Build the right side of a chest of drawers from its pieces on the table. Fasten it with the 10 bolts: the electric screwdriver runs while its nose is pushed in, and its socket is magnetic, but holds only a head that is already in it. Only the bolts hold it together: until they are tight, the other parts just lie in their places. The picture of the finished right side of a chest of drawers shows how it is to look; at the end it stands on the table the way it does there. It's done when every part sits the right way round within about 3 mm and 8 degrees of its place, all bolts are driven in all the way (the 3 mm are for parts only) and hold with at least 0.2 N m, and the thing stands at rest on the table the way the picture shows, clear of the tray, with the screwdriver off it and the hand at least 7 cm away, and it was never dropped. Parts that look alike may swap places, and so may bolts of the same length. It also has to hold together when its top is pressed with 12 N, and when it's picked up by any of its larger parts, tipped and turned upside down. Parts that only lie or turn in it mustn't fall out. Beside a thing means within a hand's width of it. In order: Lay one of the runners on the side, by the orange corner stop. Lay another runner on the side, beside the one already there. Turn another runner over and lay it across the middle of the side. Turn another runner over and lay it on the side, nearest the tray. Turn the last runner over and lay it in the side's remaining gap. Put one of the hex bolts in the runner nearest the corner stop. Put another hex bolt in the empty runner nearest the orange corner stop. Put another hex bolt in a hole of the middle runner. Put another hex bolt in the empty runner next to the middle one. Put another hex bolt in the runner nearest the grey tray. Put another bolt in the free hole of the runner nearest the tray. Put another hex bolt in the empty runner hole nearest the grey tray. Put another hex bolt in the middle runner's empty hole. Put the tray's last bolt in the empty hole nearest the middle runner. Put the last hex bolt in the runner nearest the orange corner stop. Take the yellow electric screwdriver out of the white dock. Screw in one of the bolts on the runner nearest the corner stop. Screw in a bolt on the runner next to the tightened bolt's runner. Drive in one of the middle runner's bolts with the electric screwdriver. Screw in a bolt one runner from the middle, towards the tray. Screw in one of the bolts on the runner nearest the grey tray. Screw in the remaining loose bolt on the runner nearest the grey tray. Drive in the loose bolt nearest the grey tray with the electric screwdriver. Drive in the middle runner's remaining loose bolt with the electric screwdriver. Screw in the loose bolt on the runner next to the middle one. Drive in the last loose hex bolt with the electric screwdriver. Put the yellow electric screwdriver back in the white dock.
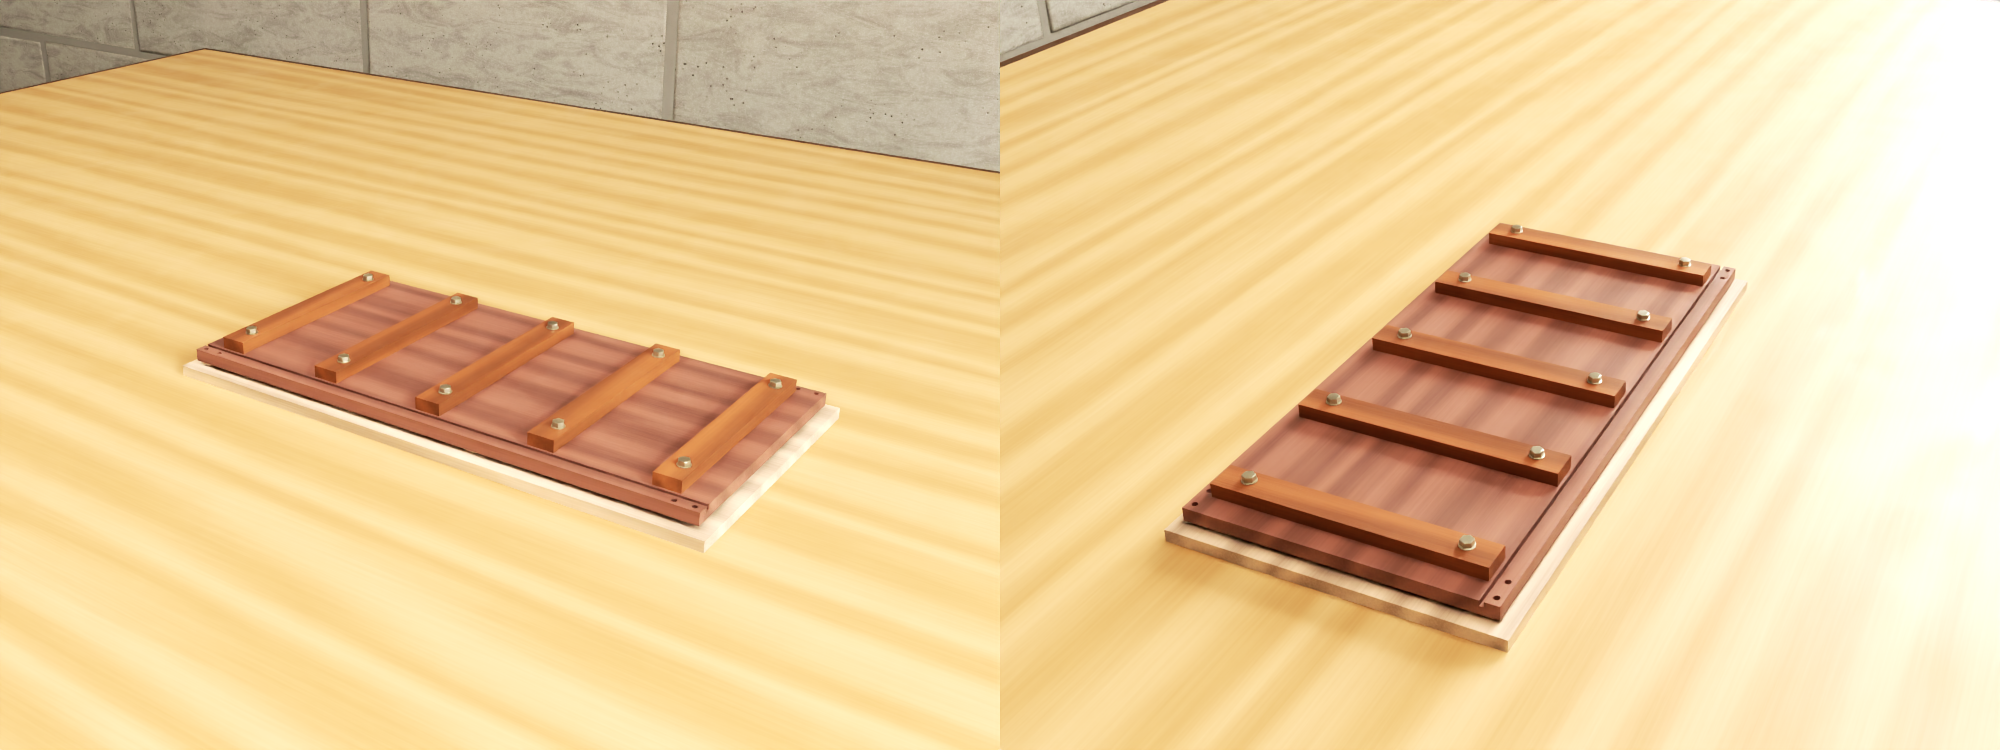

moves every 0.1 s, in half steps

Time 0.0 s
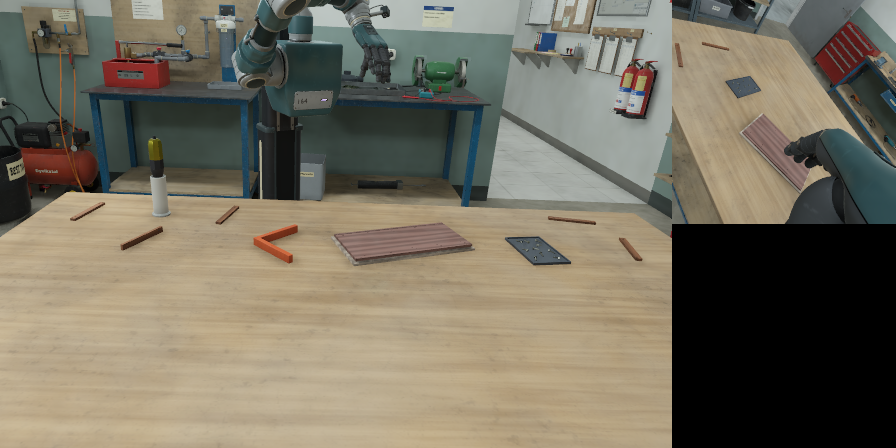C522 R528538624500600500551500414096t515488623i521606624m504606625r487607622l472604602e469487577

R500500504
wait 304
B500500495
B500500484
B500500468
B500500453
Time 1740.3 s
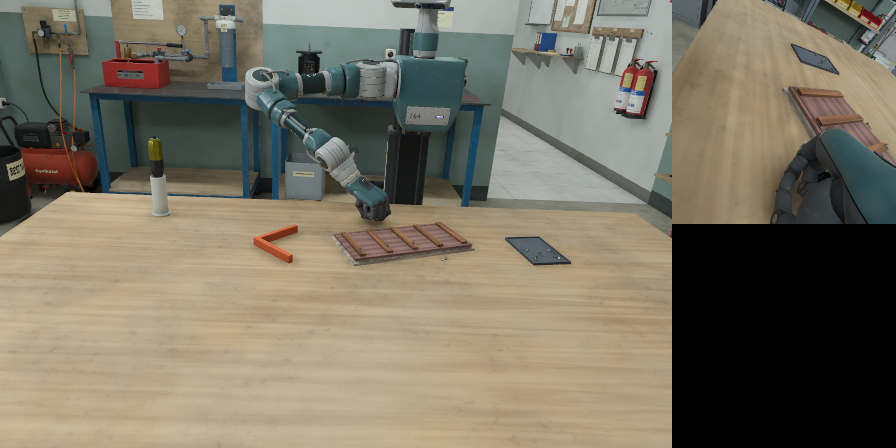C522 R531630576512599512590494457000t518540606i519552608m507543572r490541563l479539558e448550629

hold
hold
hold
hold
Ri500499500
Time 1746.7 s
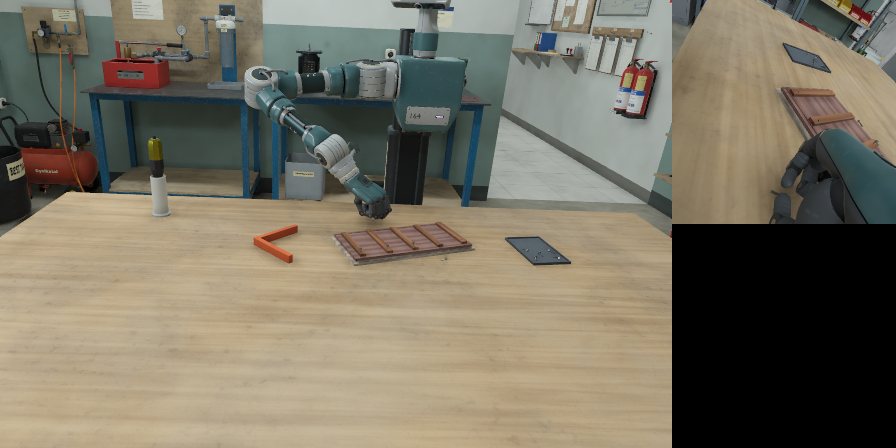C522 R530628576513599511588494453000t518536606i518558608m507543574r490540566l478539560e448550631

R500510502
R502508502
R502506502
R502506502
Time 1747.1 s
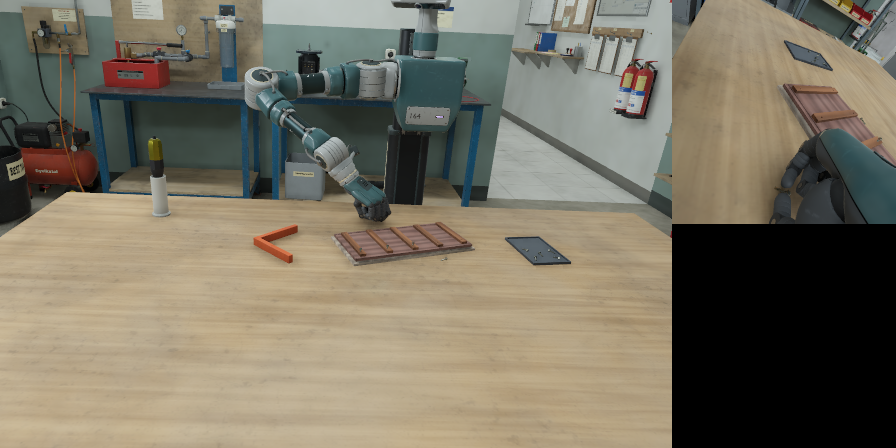C522 R530630576513599511588494453000t518536606i518558608m507543574r490540566l478539560e448550631

R502508502
R502498502
hold
hold
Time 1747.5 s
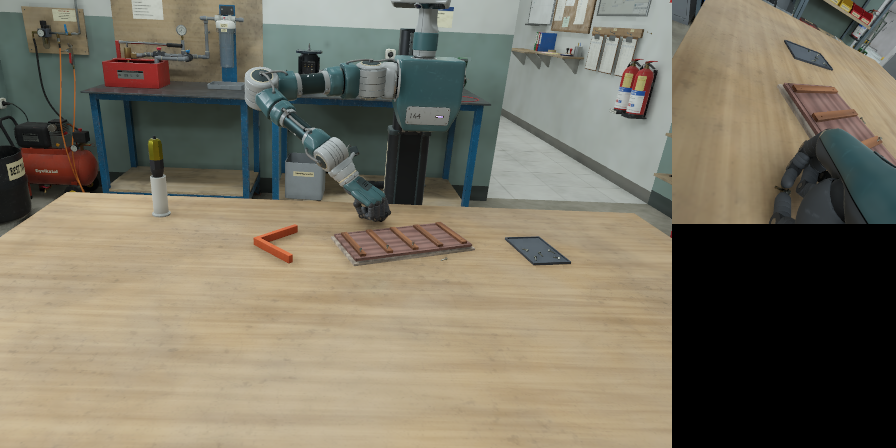C522 R530630576513599511588494453000t518536606i518558608m507543574r490540566l478539560e448551631

hold
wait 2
Rt500504500i501495500
hold
Rt500504500i501495500
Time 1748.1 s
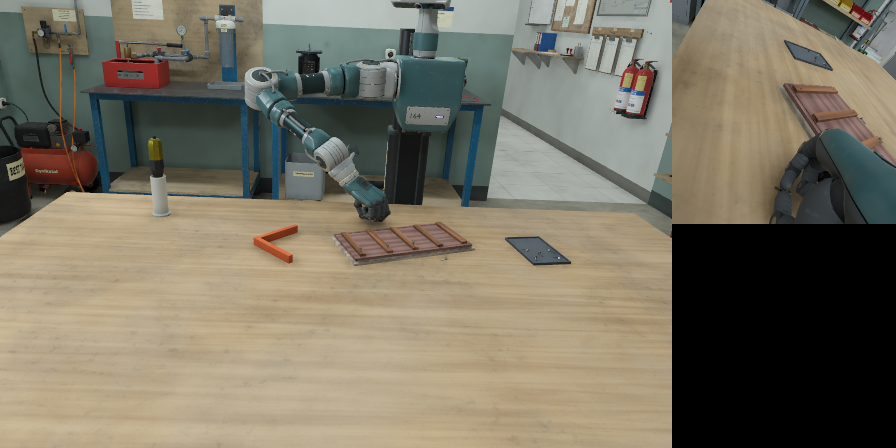C522 R530630576513599511588494453000t518539606i519554608m507543574r490540566l478539560e448551631

Rt500503500i500497499
Rt500501500
Rt500501499i500498499m500500499r500500499l501500499
Rm500500497r500500497l501500497
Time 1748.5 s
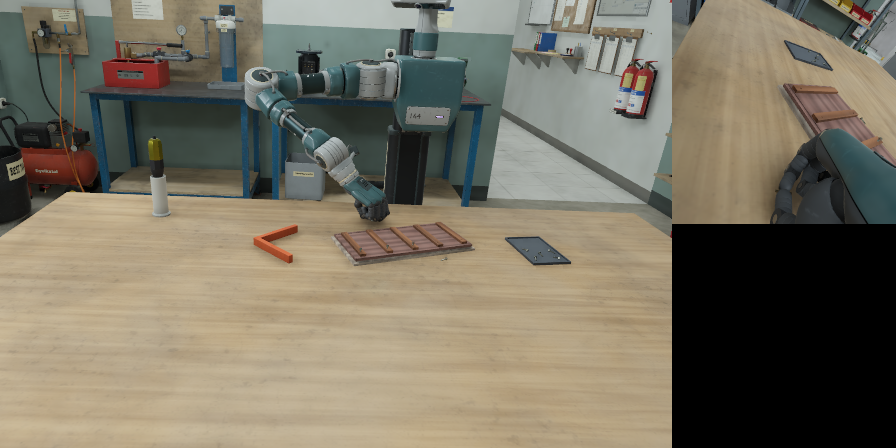C522 R530630576513599511588494453000t517540607i519553608m507543574r490540566l479539560e448551631

Rt501502498i501497498
Rt500502499m500500497r500500497
Rm500500497r500501498l500501498
Rr500501498
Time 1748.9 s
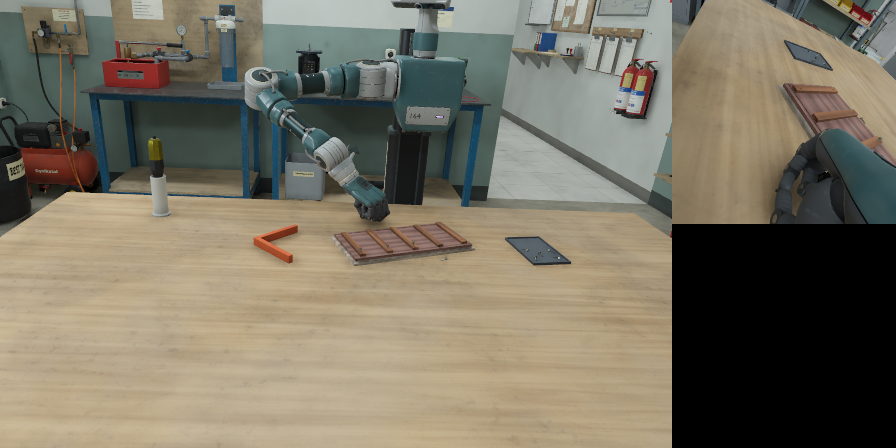C522 R530630576513599511588494453000t518540606i519552608m507543571r490541562l479539557e448551631

Rm500500498
Rr500500499l500500499
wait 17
Rt501502499i500498499
hold
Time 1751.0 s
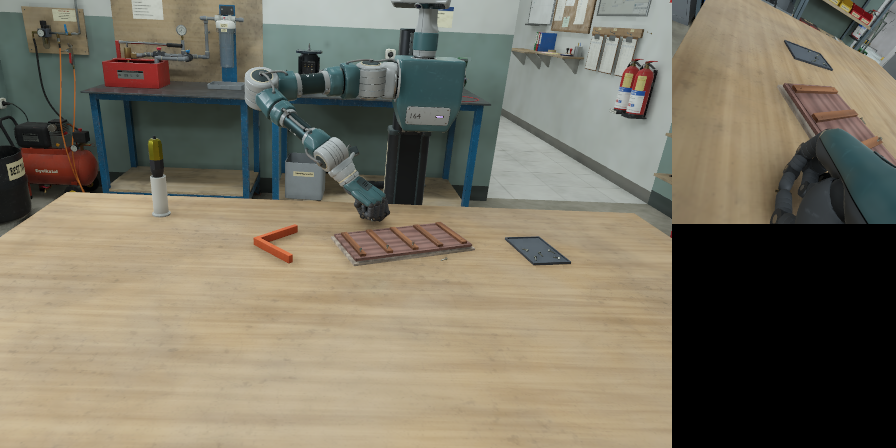C522 R530630576513599511588494453000t518540606i519552608m507543569r490541561l479540555e448551631

hold
hold
hold
hold
hold
Rt500502499
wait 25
R502498502
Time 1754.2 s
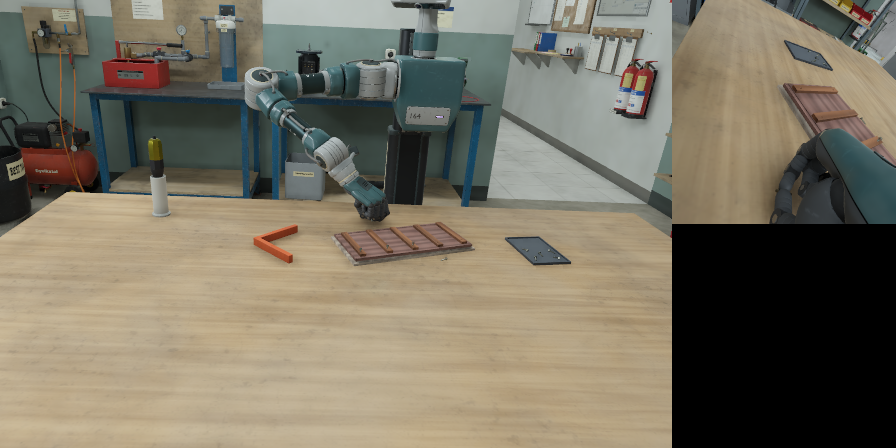C522 R530630576513599511588494453000t518540606i519552608m507543569r490541561l479540555e448551631

R504492502t499501499l500500501
R508478497496500502500m500500501r500500501
R513460491492498507500
R528444476479496513500i500499500m500500502r500500502l500500501
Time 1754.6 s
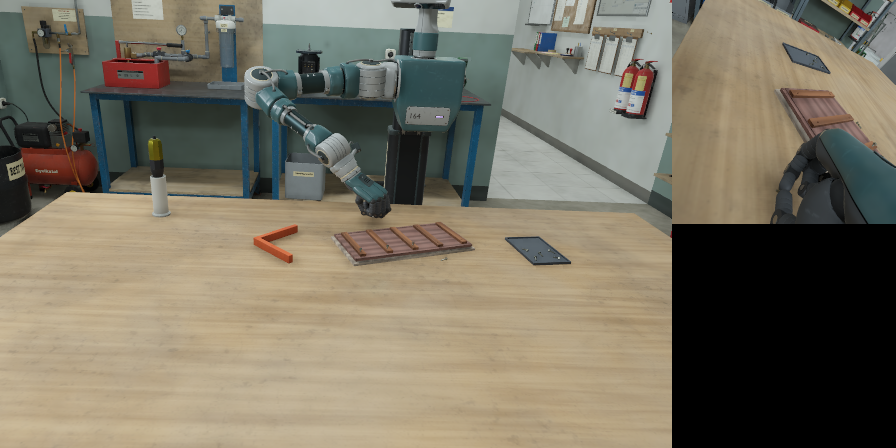C522 R531626575511599508588494453000t517539606i519552608m507543569r490541562l479540556e448549631

R547438459465492520500
R558442444456490525500
R560454438452488525500
R560468436448488526500m500500501l500499501
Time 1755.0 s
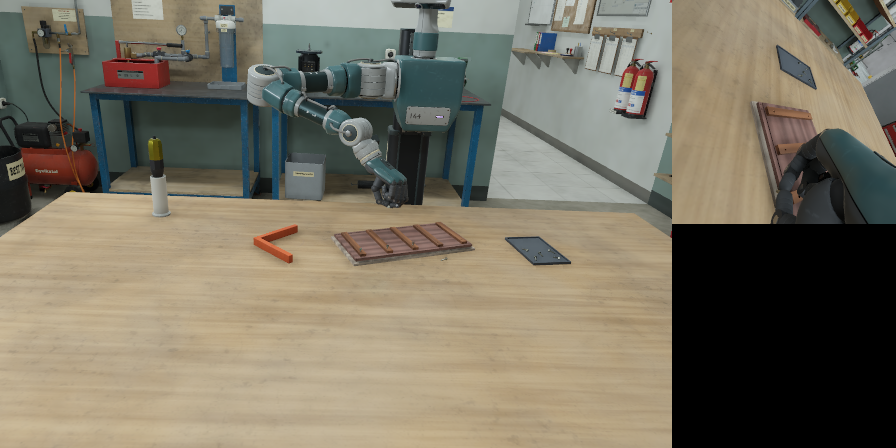C522 R539616565498599486591496459000t517539606i519552608m507543570r490541563l479540557e452547621

R560480436446488526500
R558488434445490524500t501501500
R558492432445490522500
R558498432443490520500e550542443
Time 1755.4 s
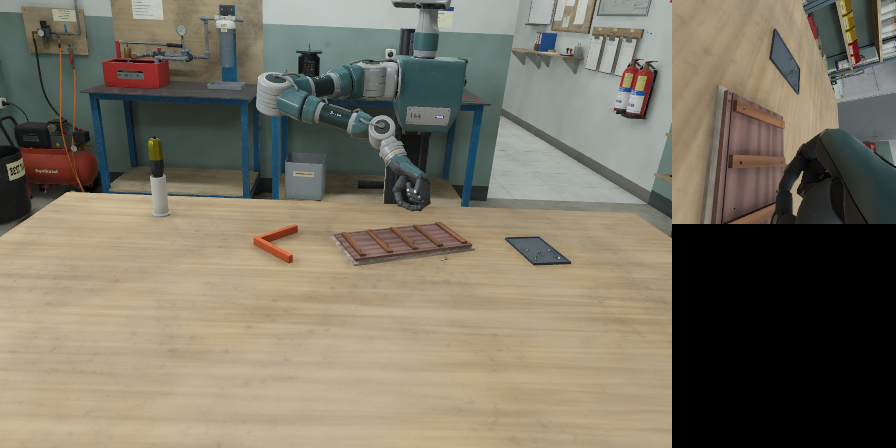C522 R552611549484583447595498469000t517540606i519552608m507543571r490541563l479539557e461552607

R558508434443490520500
R554522434445490520500
R548534437449492517500
R535542454461494513500
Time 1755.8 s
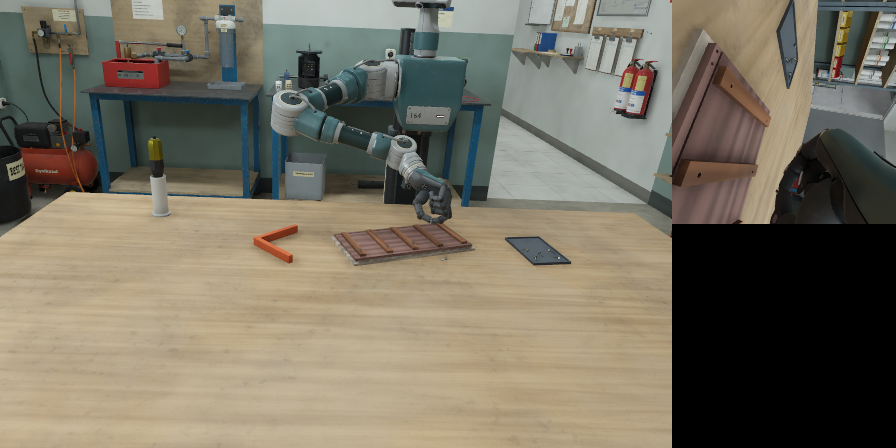C522 R562614534480556420597500475000t518540606i519552608m507543571r490541563l479539557e472563598

R522542474474494508500
R509528491
R502512498
R500502500498500500500r500500501
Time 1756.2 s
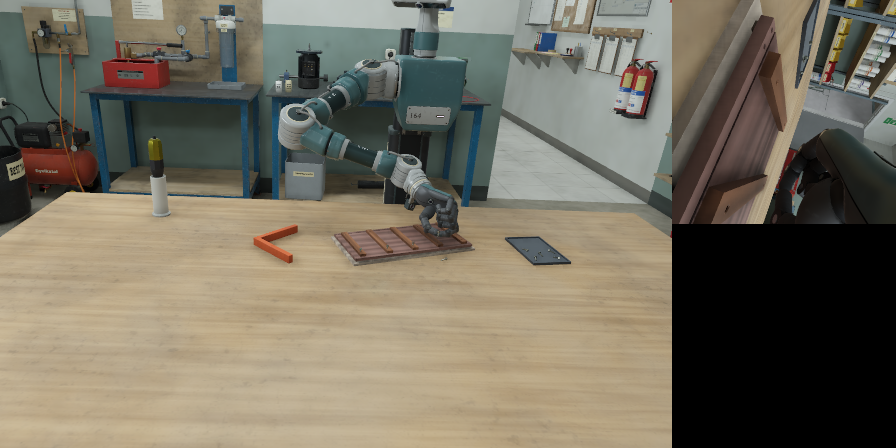C522 R565619530480546413597500478000t518540606i519552608m507543571r490541563l479539557e475570597

hold
hold
hold
hold
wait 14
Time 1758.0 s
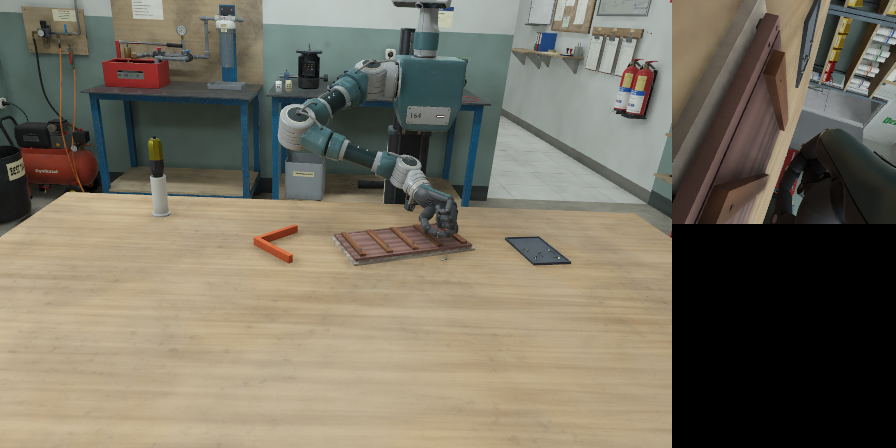C522 R565619530480546413597500477000t518540606i519552608m507543571r490541564l479539557e475571597

Ri500498499
hold
hold
hold
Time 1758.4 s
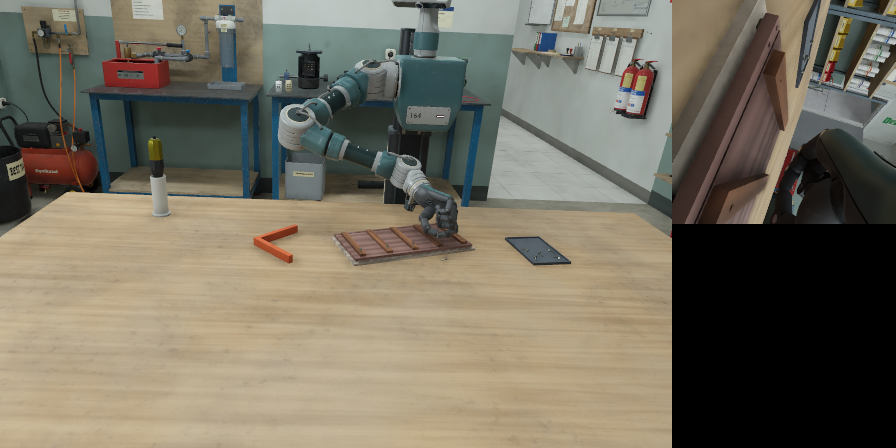C522 R565619530480546413597500477000t518539606i519552608m507543571r490541564l479539557e475571597

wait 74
R502502502
R504506502
R506508502
R506508502
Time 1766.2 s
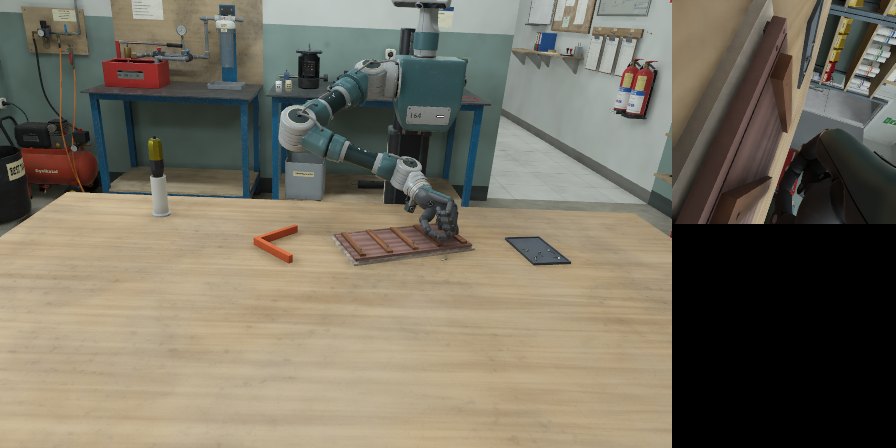C522 R566620530480546413597500477000t518539606i519552608m507543571r490541564l479539557e476571597

R504508504
R504506504
R502504502
R502502502
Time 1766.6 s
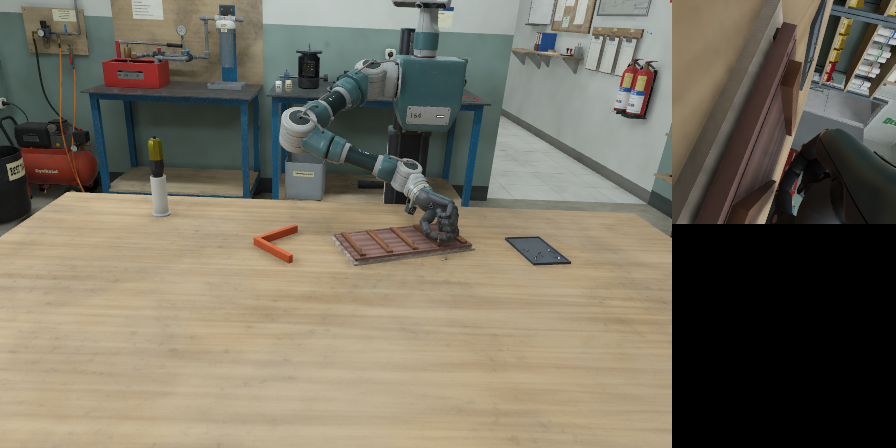C522 R566622530480546413597500477000t518539606i519552608m507543571r490541564l479539557e476572597

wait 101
R500498502
hold
hold
hold
R502500502
hold
hold
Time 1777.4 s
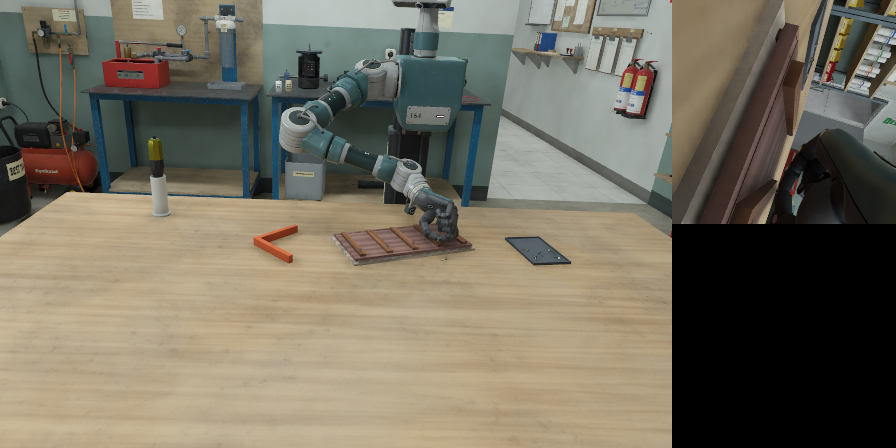C522 R566622530480546413597500477000t518539606i519552608m507543571r490541564l479539557e476573597

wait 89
R500500502
hold
hold
hold
hold
hold
hold
hold
hold
hold
hold
hold
hold
hold
hold
hold
hold
hold
hold
hold
hold
hold
hold
hold
hold
hold
hold
hold
hold
hold
hold
hold
hold
hold
hold
hold
hold
hold
hold
hold
hold
hold
hold
hold
hold
hold
hold
hold
hold
hold
hold
hold
hold
hold
hold
hold
hold
hold
hold
hold
hold
hold
hold
hold
hold
hold
hold
hold
hold
hold
hold
hold
hold
hold
R502500502
hold
hold
R502500502
hold
hold
hold
hold
hold
hold
hold
hold
hold
hold
hold
hold
hold
hold
hold
hold
hold
hold
hold
hold
hold
hold
hold
hold
hold
hold
hold
hold
hold
hold
hold
hold
hold
hold
hold
hold
hold
hold
hold
hold
hold
hold
hold
hold
hold
hold
hold
hold
hold
hold
hold
hold
hold
hold
hold
hold
hold
hold
hold
hold
hold
hold
hold
hold
hold
hold
hold
hold
hold
R502500500
hold
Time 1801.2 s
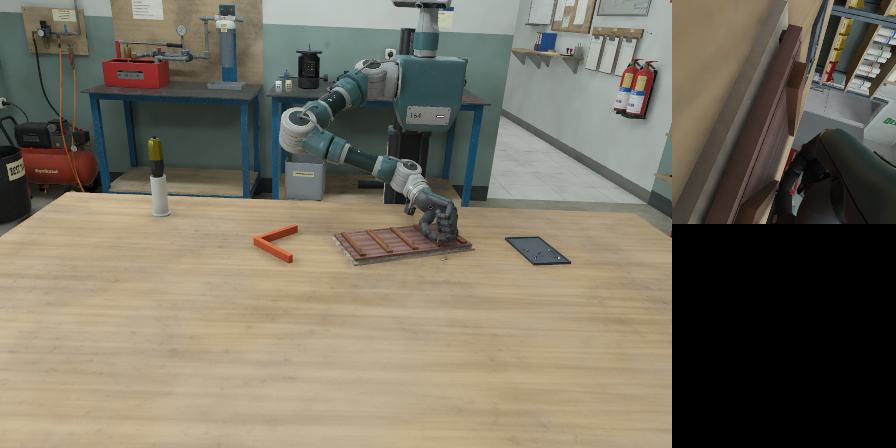C522 R566622530480546413597500477000t518539606i519552608m507543571r490541564l479539557e476573598

hold
hold
hold
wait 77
Ri500499499
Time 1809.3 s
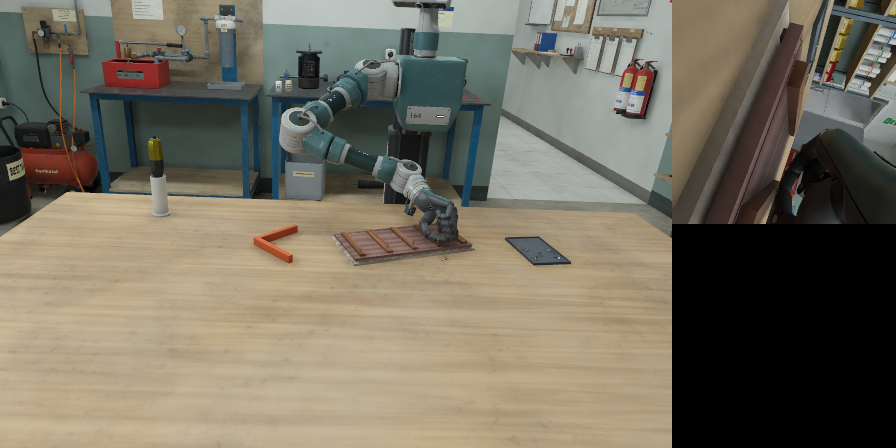C522 R566622530480546413597500477000t518539606i519552608m507543571r490541564l479539557e476573598

hold
hold
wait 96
Re500492496
R500498502
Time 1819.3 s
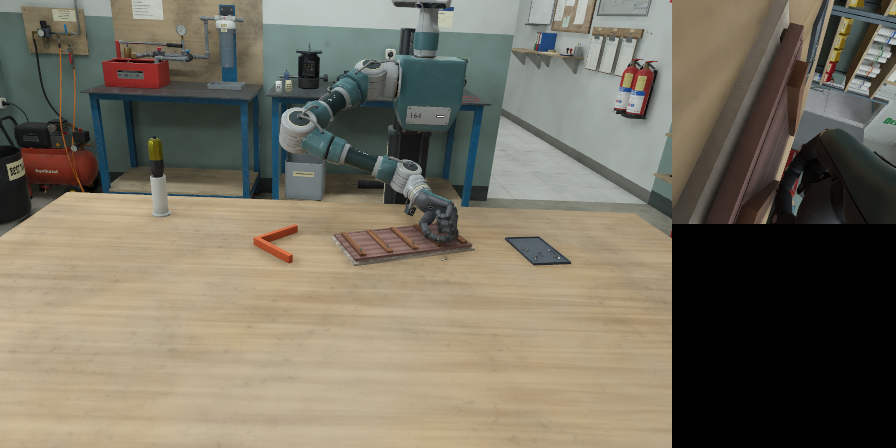C522 R566622530480546413597500477000t518539606i519552608m507543571r490541564l479539557e476573597

hold
hold
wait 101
R502500500
hold
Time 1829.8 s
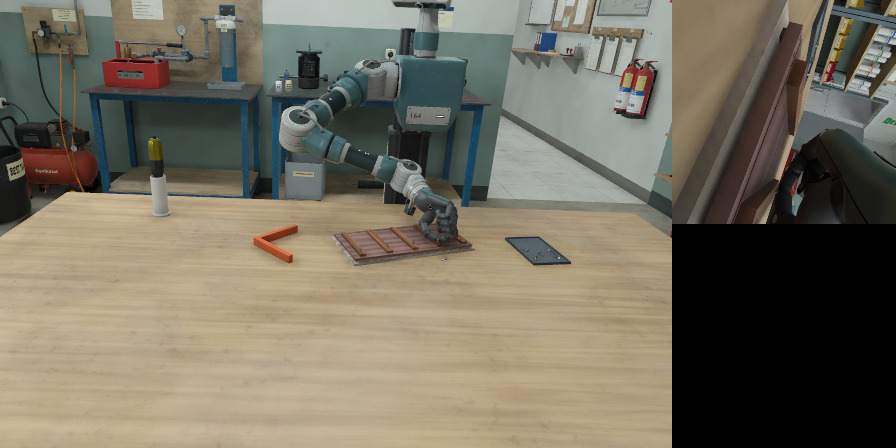C522 R566622530480546413597500477000t518539606i519552608m507543571r490541564l479539557e476572597

hold
R500500502
hold
hold
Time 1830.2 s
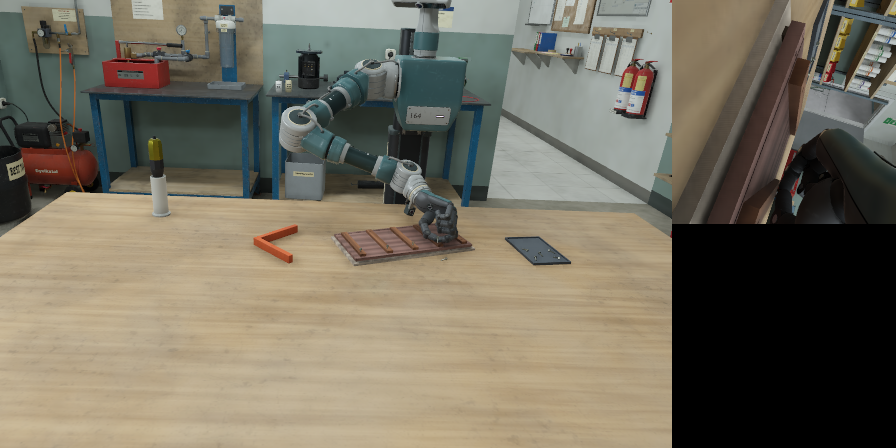C522 R565622530480546413597500477000t518540606i519552608m507543571r490541564l479539557e476572597

hold
hold
hold
hold
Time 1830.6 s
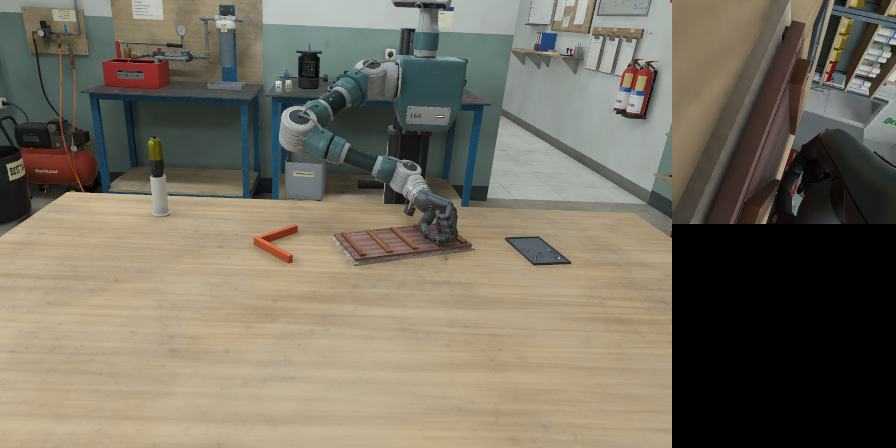C522 R565622530480546413597500477000t518540606i519552608m507543571r490541564l479539557e476572597

hold
hold
hold
hold
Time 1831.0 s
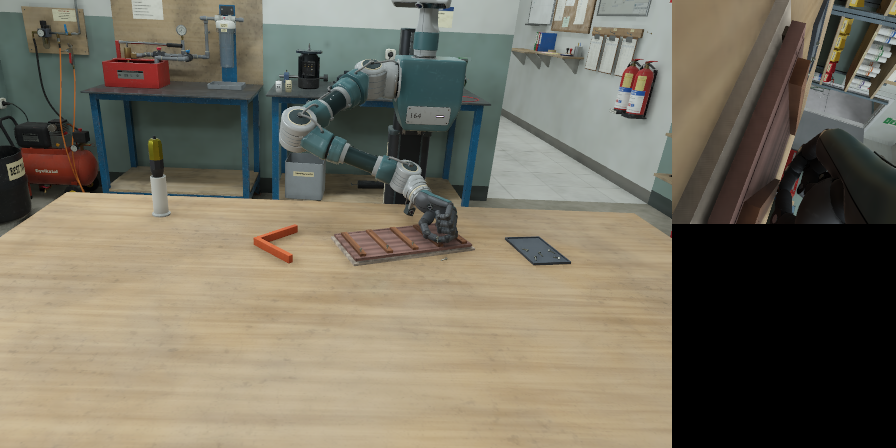C522 R565622530480546413597500477000t518540606i519552608m507543571r490541564l479539557e476572597

hold
hold
hold
hold
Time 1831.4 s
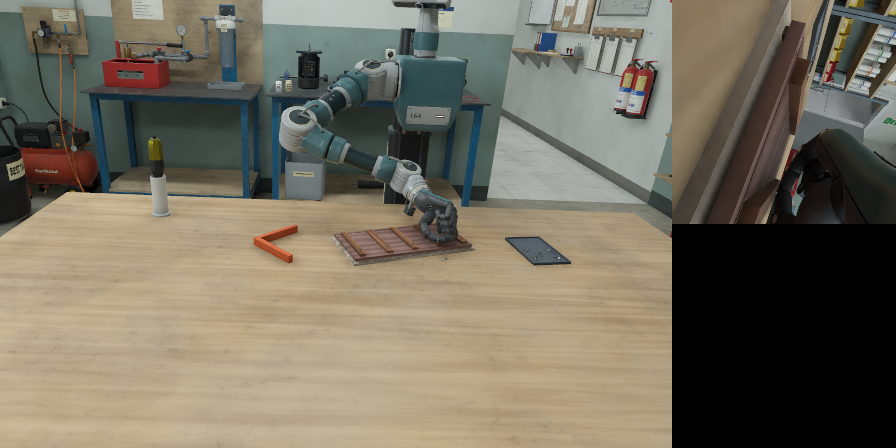C522 R565622530480546413597500477000t518540606i519552608m507543571r490541564l479539557e476572597

hold
R502500502
hold
hold
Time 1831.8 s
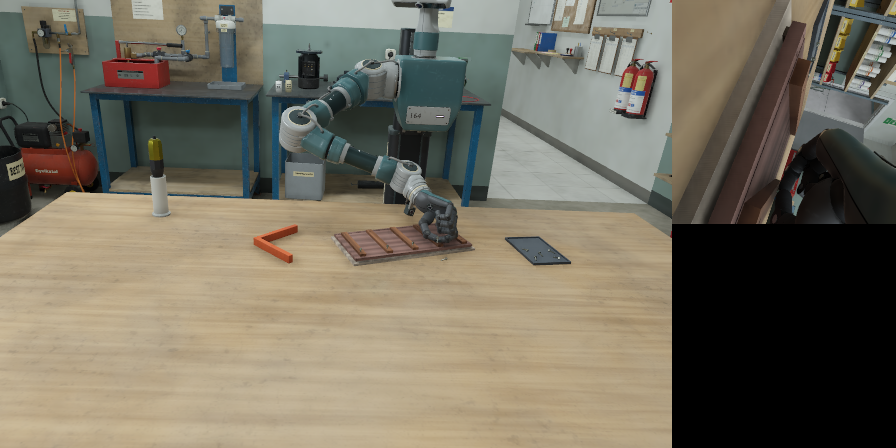C522 R565622530480546413597500477000t518539606i519552608m507543571r490541564l478539557e476572597

hold
hold
hold
hold
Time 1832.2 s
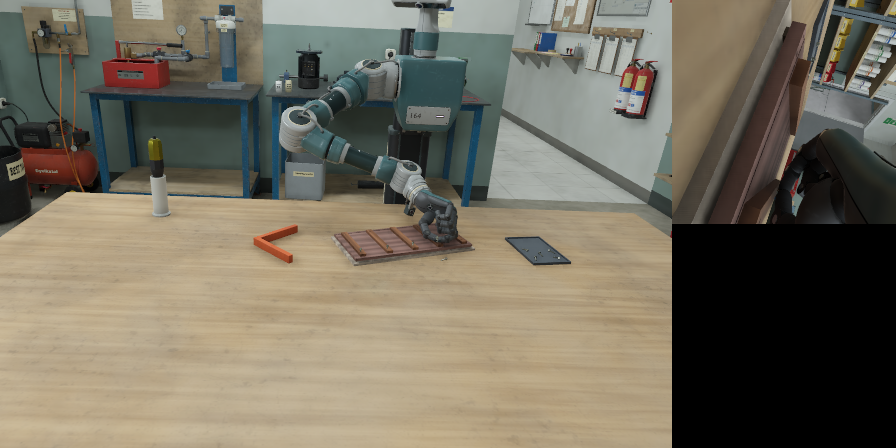C522 R565623530480546413597500477000t518540606i519551608m507543571r490541564l478539558e476572597

hold
hold
hold
hold
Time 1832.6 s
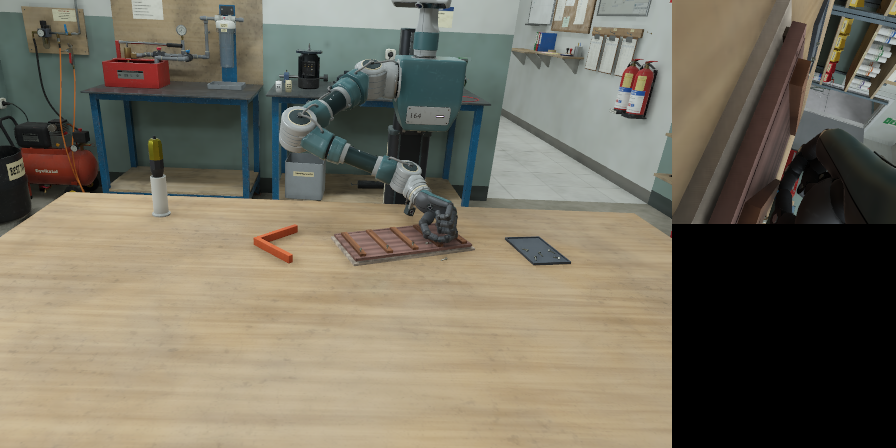C522 R565623530480546413597500477000t518540606i519551607m507543571r490541564l478539558e476572597

hold
hold
hold
hold
